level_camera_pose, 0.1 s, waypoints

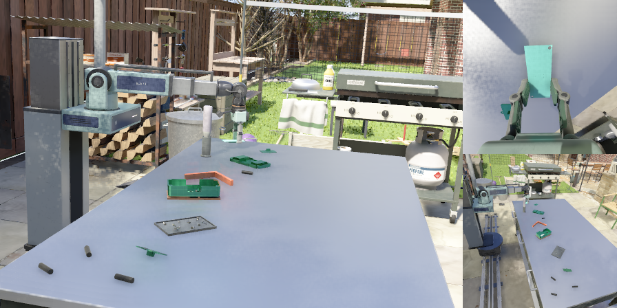R 56 513 2519, 1 100 1, -34 -1 94, 38. Base. Camera 555, 1 23 97, 100 -5 0
R514628880501600501466499594038 B500500500

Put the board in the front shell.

R519623862501600500499500600028
